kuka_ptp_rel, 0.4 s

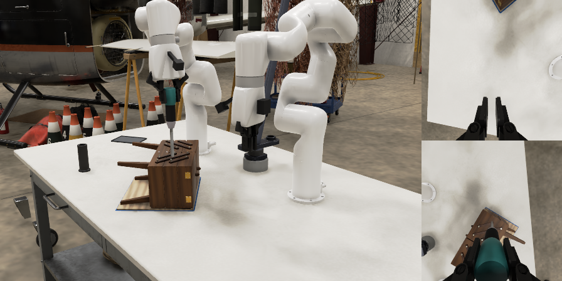R joints 19 24 38 69 -8 81 151, 460 127 373, 2 20 -98, 99 -13 -1, 36. L joints -18 -26 2 133 1 73 89, 393 425 281, 1 0 -100, -96 -27 -1, 12. Camera 1191 1366 635, -56 -78 -27, -81 58 -2

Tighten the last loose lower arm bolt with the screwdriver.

R: PTP_REL {A1 -1.73, A2 -1.76, A3 0.08, A4 3.08, A5 1.19, A6 -1.43, A7 -1.08}
R: GRIP(27.0)
